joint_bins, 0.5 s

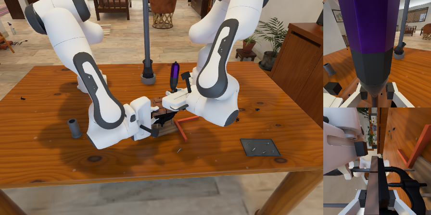R joints 4 46 18 107 72 85 -59, 497 28 133, -52 86 -1, 0 -1 -100, 34. L joints -11 32 25 115 45 99 28, 444 104 208, -77 -62 -11, -62 78 -10, 30. Camera 1118 3 669, -78 6 -63, 7 100 1

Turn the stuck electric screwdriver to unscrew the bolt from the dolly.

128 128 128 128 128 128 128 0 140 150 130 91 91 157 133 97
